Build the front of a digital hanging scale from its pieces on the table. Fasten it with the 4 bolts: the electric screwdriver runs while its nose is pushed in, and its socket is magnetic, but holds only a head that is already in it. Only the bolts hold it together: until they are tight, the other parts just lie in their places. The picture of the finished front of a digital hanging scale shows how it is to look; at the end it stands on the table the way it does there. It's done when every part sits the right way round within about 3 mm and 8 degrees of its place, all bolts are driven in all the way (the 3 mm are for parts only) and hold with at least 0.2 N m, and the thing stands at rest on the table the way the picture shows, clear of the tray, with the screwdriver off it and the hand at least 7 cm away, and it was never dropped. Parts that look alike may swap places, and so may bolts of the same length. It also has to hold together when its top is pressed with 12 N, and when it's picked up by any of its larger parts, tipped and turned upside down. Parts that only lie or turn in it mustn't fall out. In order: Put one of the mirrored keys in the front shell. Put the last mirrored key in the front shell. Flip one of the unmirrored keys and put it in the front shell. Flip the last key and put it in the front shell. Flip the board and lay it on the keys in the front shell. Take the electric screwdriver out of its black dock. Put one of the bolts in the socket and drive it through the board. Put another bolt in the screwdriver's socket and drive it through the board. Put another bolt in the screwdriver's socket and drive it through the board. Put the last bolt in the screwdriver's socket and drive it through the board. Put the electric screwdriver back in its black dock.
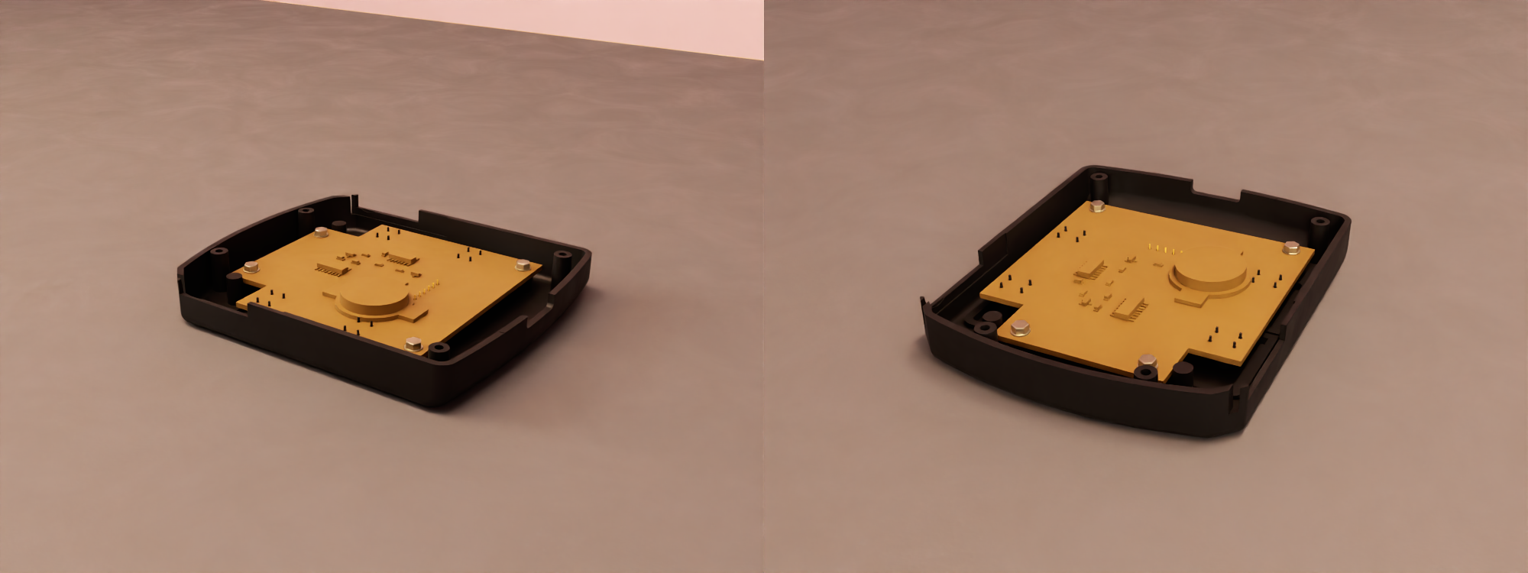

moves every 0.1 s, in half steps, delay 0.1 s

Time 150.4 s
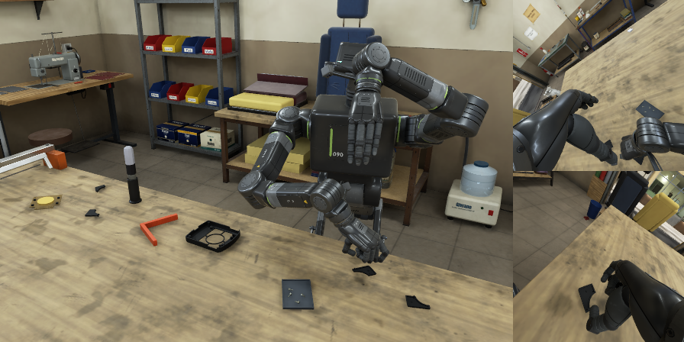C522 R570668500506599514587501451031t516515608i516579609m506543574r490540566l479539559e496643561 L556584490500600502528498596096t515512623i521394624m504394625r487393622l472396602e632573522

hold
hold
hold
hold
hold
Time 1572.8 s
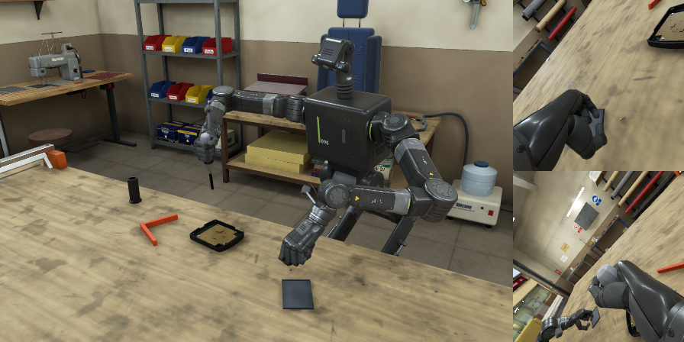C522 R465614578564499423423498436000t535564603i520537569m505536569r491531565l479530563e465602705 L523668496504600502588495546003t518466606i518440607m506457574r490459566l479461559e621633517

hold
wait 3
Rm500508490 L502500502
L502506502
L504512502
L504516502
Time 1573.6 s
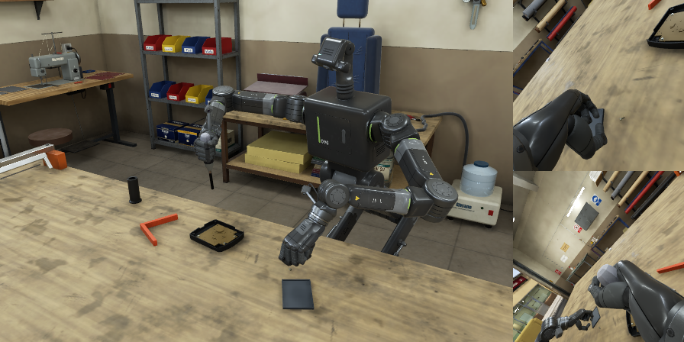C522 R466614578564499423423498436000t535564603i520537568m506536569r491531565l479530563e465602705 L524669496504600502589496546003t518466606i518440607m506457574r490459566l479461559e622633517

Rm499508491 L504518504
L502518504
L502516504
L502510502
hold
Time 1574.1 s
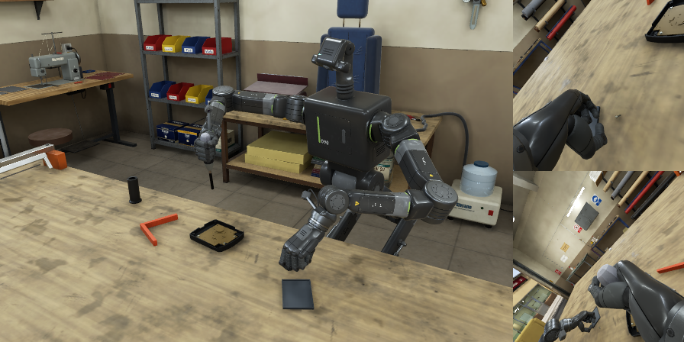C522 R466614578564499423423498436000t535564603i520537569m505536569r491531565l479530563e465602705 L524673497504600502588495546003t518466606i518440607m506457574r490459566l479461559e622635517

hold
Ri501509489
hold
hold
Rm500508490
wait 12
Rm501508490
hold
hold
hold
hold
Rm500508490
hold
hold
hold
Rm499508490
hold
hold
hold
hold
hold
hold
hold
hold
hold
Rm500508491
L502498504500498500500
L499500510500490500500
L495504518500482500500
Ri502509488 L486510531500468500500
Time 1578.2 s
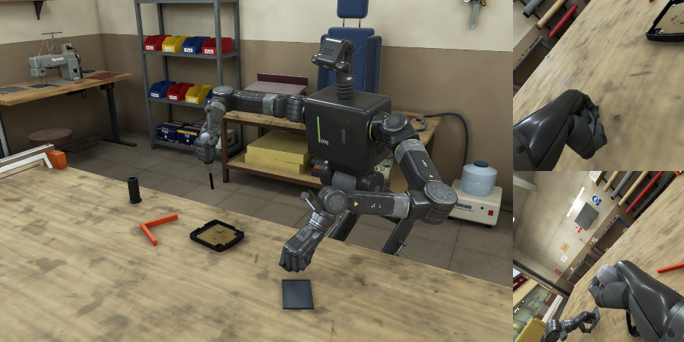C522 R466614578564499423423498436000t535564603i520537569m505536569r491531565l479530563e465602705 L524674497504600503587495548003t518466606i518440607m506457574r490459566l479461559e622635518

L481514539500460500500
L483516539500462500500
L488516525498470500500
L495514514498482500500
Ri501509488 L500510506
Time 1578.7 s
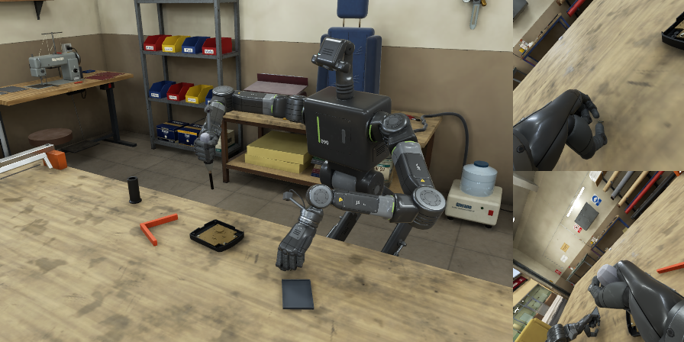C522 R465614578564499423423498436000t535564603i520537568m505536569r491531565l479530563e465602705 L520678505503600503570496571003t518466606i518440607m506457574r490459566l479461559e616640519

L504504500500498500500
hold
Rm501508490
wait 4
Rm500508490
hold
hold
Rm499508491 L502500502
L502502502
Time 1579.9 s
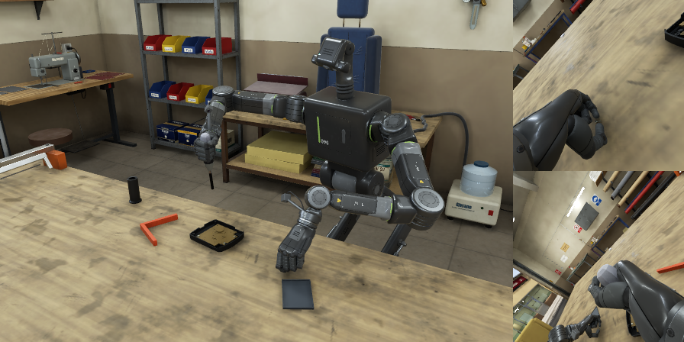C522 R465614578564499423423498436000t535564603i520537568m506536569r491531565l479530563e465602705 L520679505503600503569496573003t518466606i518440607m506457574r490459566l479461559e615641520

L502504502
hold
L502502500
hold
Rl500511485 L502500502
hold
